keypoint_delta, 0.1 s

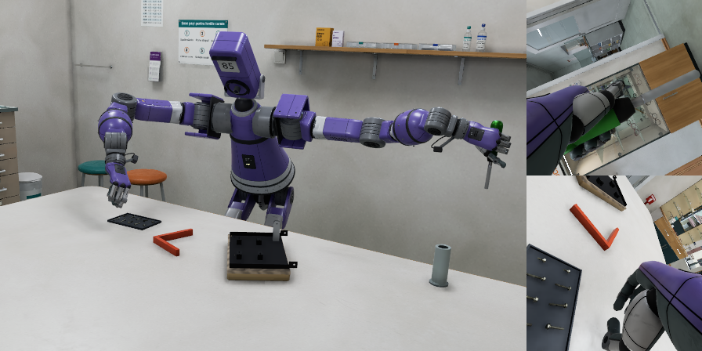R -451 498 1589, -26 94 -20, 60 -1 -80, 5, tips 18 33 106, 18 61 108, 7 44 74, -10 41 66. L 751 253 1568, 90 27 35, -35 -3 94, 0, tips 64 -96 79, 21 -40 83, 5 -35 76, -11 -33 71. Base. Camera 1324, 1 23 97, 100 -4 0

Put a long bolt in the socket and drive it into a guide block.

R498495480503501517488501519t501501500i500500500m500500500r500500500 L499498500500501500500501500t501501501i500501495m499498495r499498494 B500500500
